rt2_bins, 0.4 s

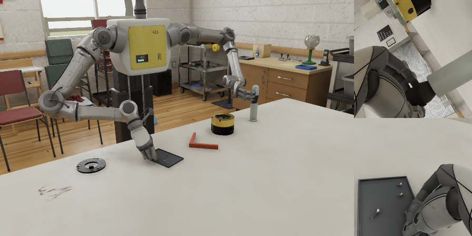R 534 -218 6, 11 33 -94, 94 -35 -1, 0, tips 19 45 123, 20 57 123, 7 47 70, -11 45 61. L 455 461 138, 93 34 -10, -34 94 1, 28, tips 15 -29 134, 25 -73 135, 7 -73 135, -12 -71 131. Base. Camera 1480 -739 583, -78 52 -35, 56 83 -2

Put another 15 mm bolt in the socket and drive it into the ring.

0 128 128 129 128 128 128 255 128 128 128 128 128 128 128 129 128 128 129 127 128 128 128 128 128 128 223 128 128 128 128 128 128 128 128 128 128 128 128 128 128 128
